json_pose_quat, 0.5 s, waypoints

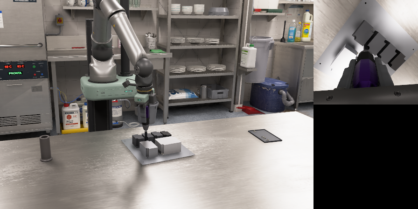R 513 97 144, -10 7 -99, -77 63 12, 31. Base. Camera 1755 -285 595, -90 31 -29, 32 95 2
{"arm": {"position": [0.513, 0.097, 0.144], "rotation": [0.029, 0.426, -0.903, -0.053], "gripper": 0.031}, "base": [0.000, 0.000, 0.000]}

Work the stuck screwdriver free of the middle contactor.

{"arm": {"position": [0.516, 0.094, 0.130], "rotation": [0.038, 0.423, -0.902, -0.081], "gripper": 0.021}}
